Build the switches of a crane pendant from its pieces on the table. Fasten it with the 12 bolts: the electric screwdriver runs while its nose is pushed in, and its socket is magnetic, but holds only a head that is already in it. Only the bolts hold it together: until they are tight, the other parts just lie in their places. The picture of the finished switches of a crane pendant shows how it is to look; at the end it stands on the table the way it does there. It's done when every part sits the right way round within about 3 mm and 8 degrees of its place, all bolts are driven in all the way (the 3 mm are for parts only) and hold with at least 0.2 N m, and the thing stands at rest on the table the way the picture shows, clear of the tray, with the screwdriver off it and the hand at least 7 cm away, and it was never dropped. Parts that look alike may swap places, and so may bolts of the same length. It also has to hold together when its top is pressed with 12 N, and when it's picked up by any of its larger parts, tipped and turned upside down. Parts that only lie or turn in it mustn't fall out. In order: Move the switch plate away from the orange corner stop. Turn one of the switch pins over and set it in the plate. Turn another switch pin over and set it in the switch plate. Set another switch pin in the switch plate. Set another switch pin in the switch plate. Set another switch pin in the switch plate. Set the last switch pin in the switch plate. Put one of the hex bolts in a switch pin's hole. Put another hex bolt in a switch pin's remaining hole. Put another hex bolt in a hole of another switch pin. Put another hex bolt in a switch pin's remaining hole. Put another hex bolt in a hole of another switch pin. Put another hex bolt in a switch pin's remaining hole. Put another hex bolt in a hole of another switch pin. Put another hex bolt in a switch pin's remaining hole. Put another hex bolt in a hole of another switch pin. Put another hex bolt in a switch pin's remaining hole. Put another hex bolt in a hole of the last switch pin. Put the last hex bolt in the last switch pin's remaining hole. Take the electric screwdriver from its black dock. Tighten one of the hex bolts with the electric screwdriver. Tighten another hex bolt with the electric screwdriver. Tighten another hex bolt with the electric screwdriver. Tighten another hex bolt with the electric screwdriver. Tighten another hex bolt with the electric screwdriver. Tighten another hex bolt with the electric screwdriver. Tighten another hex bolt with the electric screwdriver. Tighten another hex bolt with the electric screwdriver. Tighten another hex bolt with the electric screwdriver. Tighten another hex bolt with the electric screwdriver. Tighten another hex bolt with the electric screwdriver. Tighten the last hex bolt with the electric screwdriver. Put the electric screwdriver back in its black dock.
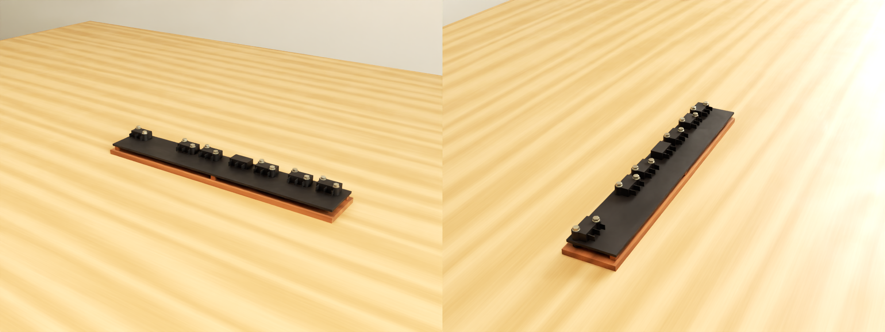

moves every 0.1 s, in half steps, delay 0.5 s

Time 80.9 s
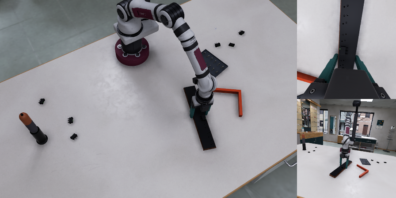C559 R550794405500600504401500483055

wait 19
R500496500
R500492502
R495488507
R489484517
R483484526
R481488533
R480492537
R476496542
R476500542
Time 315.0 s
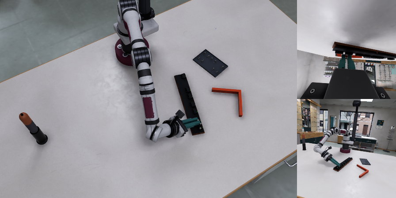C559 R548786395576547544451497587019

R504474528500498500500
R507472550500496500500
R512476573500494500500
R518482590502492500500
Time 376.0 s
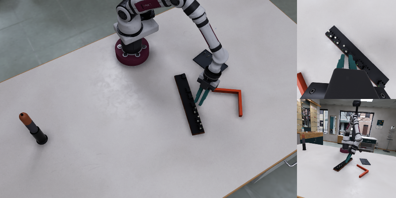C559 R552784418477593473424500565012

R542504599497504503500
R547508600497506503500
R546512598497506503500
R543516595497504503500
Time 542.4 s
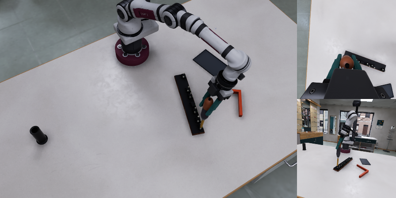C559 R550747386472595485458502591032

R500502500
R500504500
hold
R500500500
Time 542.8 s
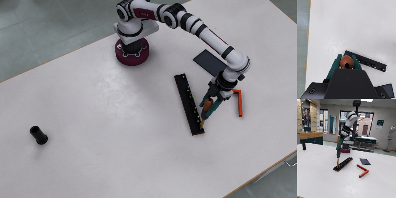C559 R550747386472595485458502591032

R500502500
R500504500
hold
R498500500
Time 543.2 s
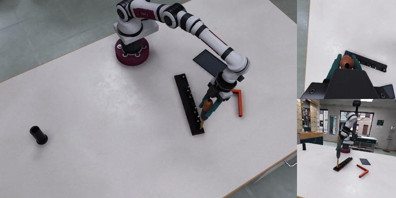C559 R550748386472595485458502591032

R498502500
hold
R500504500
hold
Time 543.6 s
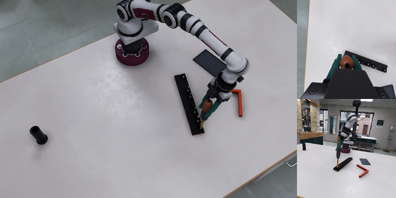C559 R550749386472595485458502591032

hold
R498504500
R498506500
hold
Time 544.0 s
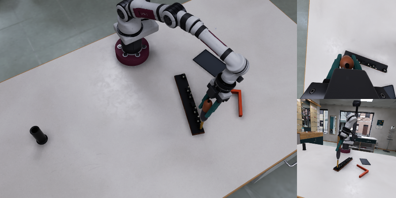C559 R550749386473595485458502591032

hold
hold
hold
hold
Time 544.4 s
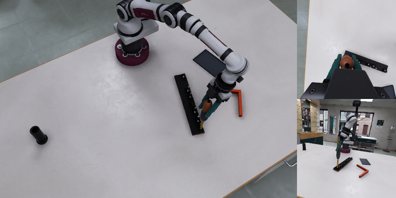C559 R550749386473595485458502591032

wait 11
R500506500
hold
hold
hold
hold
hold
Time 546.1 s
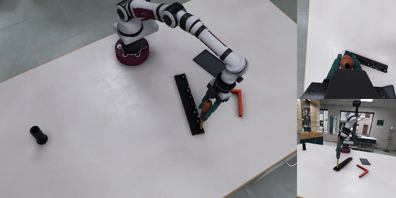C559 R550749386473595485458502591032

R500504500
R500506500
hold
hold
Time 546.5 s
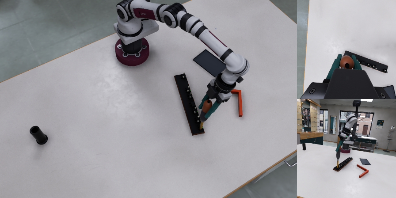C559 R550750386472595485458502591032

hold
hold
hold
hold
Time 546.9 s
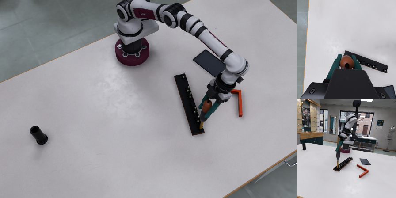C559 R550750386472595485458502591032

hold
R500506500
hold
hold
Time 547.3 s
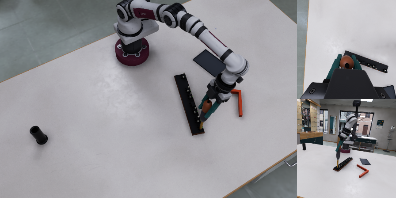C559 R550750386472595485458502591032

hold
hold
hold
hold
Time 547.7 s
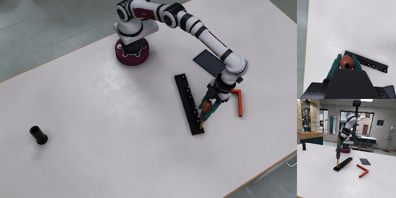C559 R550750386472595485458502591032

R500506500
hold
hold
hold
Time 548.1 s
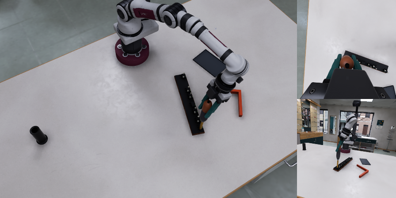C559 R550750386472595485458502591032

R500506500
hold
hold
hold
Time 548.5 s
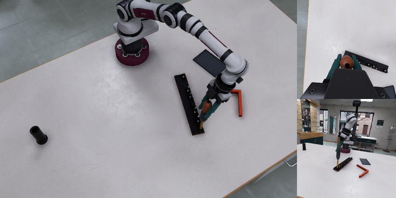C559 R550750386472595485458502591032

hold
R500508500
R498512498
R498514498
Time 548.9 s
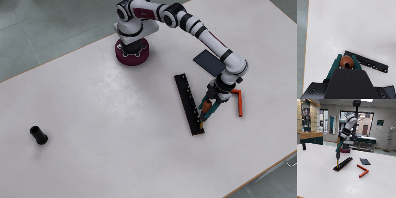C559 R550751386472595485458502591032

R498514500
R500516500
R500518500
R498520498
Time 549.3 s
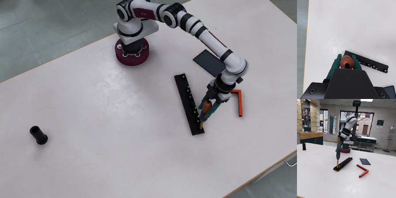C559 R550751386472595485458502591032

hold
hold
hold
hold
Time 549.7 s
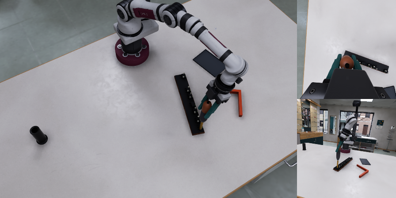C559 R549751386472595485458502591032

R500520500
hold
R498520498
R498520498
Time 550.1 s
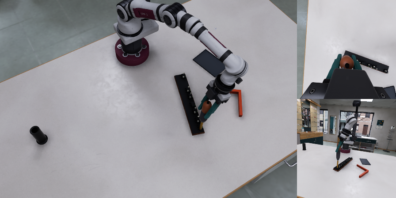C559 R549751386473595485458502591032

hold
hold
hold
R498520498
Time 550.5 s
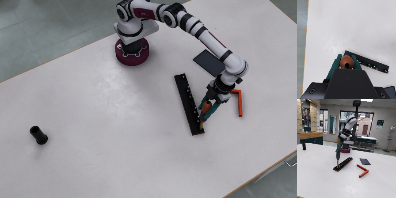C559 R550752386472595485458502591032

hold
hold
hold
R498520498
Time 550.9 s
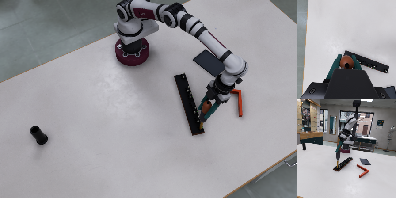C559 R549752386473595485458502591032

hold
hold
R498520500
hold
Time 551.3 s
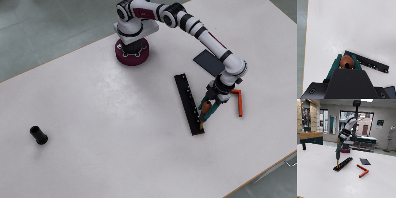C559 R549752386473595485458502591032

R498520498
R498520498
hold
hold
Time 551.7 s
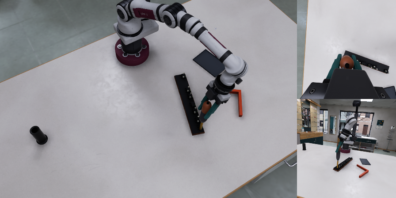C559 R549752386473595485458502591032

hold
R498520498
hold
hold
